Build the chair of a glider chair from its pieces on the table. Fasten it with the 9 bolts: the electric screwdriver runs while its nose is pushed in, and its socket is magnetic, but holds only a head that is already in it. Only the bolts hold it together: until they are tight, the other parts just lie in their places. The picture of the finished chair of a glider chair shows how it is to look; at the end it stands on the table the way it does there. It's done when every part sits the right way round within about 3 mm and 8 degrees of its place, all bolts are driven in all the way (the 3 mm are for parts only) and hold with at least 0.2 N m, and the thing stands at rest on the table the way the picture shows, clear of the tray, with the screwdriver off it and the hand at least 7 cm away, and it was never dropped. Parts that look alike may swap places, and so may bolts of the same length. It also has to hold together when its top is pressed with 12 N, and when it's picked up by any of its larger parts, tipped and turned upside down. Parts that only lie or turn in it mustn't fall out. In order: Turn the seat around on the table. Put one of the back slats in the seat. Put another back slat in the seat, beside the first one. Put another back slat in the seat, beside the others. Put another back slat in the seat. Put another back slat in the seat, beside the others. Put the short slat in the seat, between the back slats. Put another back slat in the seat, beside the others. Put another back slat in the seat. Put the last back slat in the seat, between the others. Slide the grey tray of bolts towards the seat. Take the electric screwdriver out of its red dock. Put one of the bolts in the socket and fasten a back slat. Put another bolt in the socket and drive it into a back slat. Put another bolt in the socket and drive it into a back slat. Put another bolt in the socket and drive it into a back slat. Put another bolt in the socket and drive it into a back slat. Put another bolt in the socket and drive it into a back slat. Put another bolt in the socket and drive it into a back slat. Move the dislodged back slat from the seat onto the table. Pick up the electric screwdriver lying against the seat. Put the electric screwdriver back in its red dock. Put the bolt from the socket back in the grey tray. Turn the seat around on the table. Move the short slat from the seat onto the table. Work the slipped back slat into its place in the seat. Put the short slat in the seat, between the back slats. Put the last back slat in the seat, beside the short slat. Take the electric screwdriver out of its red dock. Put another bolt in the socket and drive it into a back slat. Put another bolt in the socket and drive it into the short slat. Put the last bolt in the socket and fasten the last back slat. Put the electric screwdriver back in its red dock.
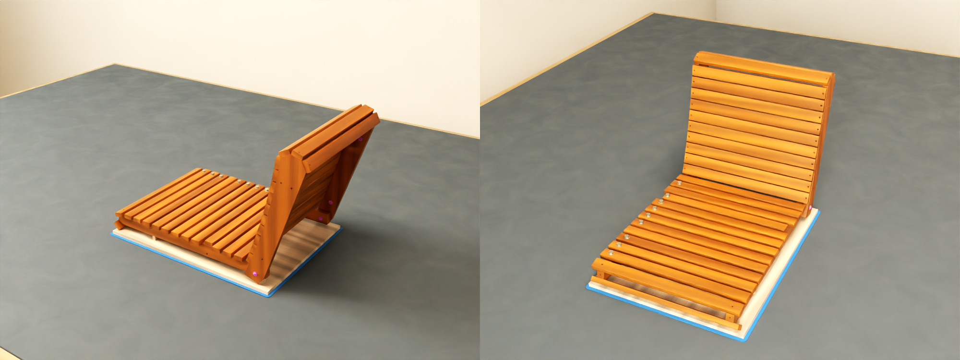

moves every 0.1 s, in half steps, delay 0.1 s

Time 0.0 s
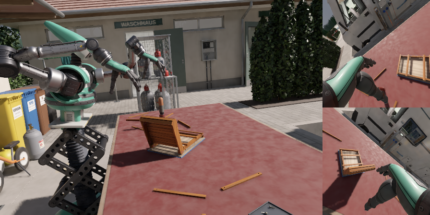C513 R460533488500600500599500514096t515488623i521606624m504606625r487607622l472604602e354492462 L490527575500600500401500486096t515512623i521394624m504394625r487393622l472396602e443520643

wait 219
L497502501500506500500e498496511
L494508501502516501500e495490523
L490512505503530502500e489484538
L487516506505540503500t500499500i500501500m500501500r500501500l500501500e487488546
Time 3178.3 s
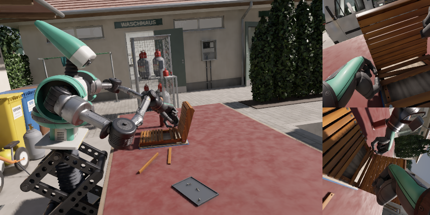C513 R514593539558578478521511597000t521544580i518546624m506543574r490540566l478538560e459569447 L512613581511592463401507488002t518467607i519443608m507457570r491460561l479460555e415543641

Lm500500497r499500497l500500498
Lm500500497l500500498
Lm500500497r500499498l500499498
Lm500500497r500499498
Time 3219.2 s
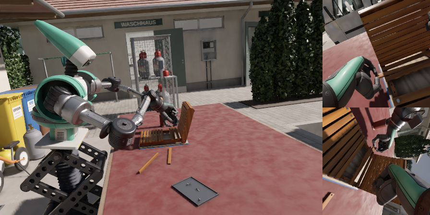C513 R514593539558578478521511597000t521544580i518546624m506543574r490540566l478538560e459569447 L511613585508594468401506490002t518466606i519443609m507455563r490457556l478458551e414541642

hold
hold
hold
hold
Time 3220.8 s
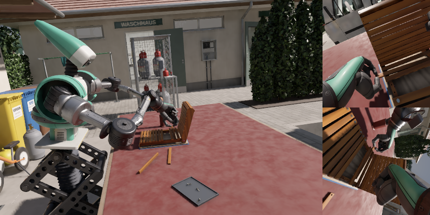C513 R514593539558578478521511597000t521544580i518546624m506543574r490540566l478538560e459569447 L511613585508594468401506490002t518466606i519443608m507455563r490457556l478458551e414541642

hold
hold
hold
hold
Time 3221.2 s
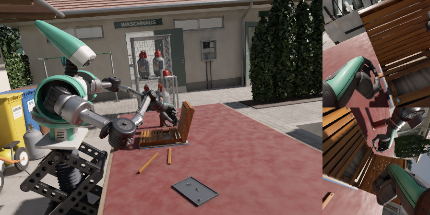C513 R514593539558578478521511597000t521544580i518546624m506543574r490540566l478538560e459569447 L511613585508594468401506490002t518466606i519443608m507455563r490457556l478458551e414541642

hold
hold
hold
hold
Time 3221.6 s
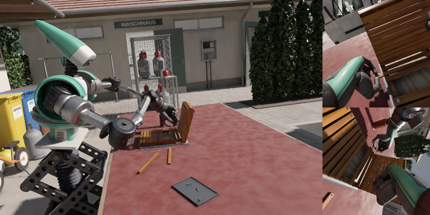C513 R514593539558578478521511597000t521544580i518546624m506543574r490540566l478538560e459569447 L511613585508594468401506490002t518466606i519443608m507455563r490457556l478458551e414541642

Lt500496498
hold
hold
hold
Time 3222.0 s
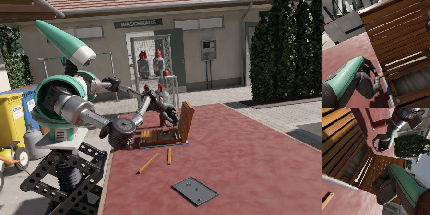C513 R514593539558578478521511597000t521544580i518546624m506543574r490540566l478538560e459569447 L511613585508594468401506490002t518466606i519443608m507455563r490457556l478458551e414541642

hold
hold
hold
hold
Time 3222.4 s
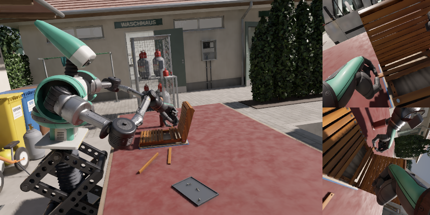C513 R514593539558578478521511597000t521544580i518546624m506543574r490540566l478538560e459569447 L511613585508594468401506490002t518466606i519443608m507455563r490457556l478458551e414541642

hold
hold
hold
hold
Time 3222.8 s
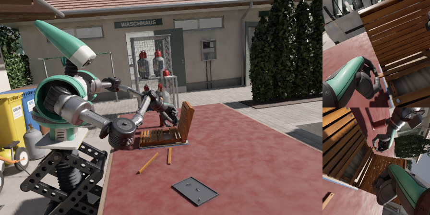C513 R514593539558578478521511597000t521544580i518546624m506543574r490540566l478538560e459569447 L511613585508594468401506490002t518466606i519443608m507455563r490457556l478458551e414541642

hold
hold
hold
hold
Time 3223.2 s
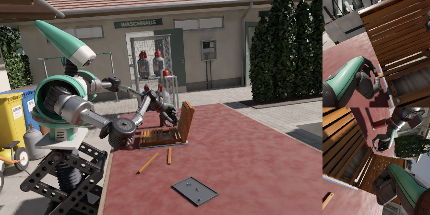C513 R514593539558578478521511597000t521544580i518546624m506543574r490540566l478538560e459569447 L511613585508594468401506490002t518466606i519443608m507455563r490457556l478458551e414541642

hold
hold
hold
L500500500498496499500
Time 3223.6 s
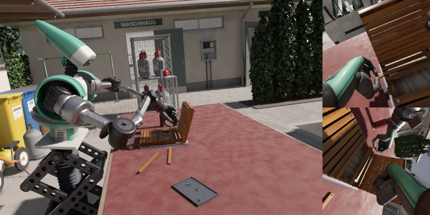C513 R514593539558578478521511597000t521544580i518546624m506543574r490540566l478538560e459569447 L511613585508594468401506490002t518466606i519443608m507455563r490457556l478458551e414541642

L500498500498494499500
L497498501500494500500i500505497
L497498501500496500500
Li501505497
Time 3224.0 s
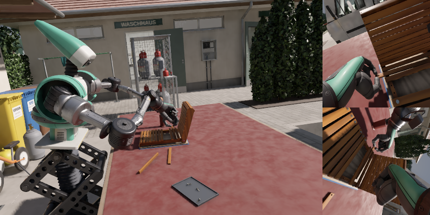C513 R514593539558578478521511597000t521544580i518546624m506543574r490540566l478538560e459569447 L511613585510594468401506487002t518466606i518443608m507455563r490457556l478458551e414542642

L500500500
hold
hold
hold
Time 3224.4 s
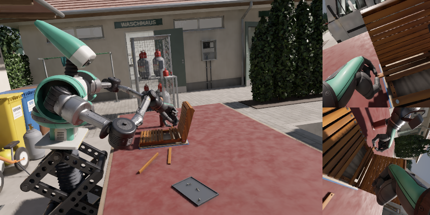C513 R514593539558578478521511597000t521544580i518546624m506543574r490540566l478538560e459569447 L511613585510594468401506486002t518466606i519443608m507455563r490457556l478458551e414542642

hold
hold
hold
hold
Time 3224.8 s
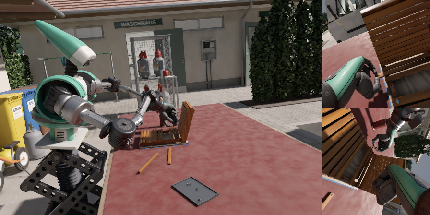C513 R514593539558578478521511597000t521544580i518546624m506543574r490540566l478538560e459569447 L511613585510594468401506486002t518466606i519443608m507455563r490457556l478458551e414542642

hold
hold
hold
hold
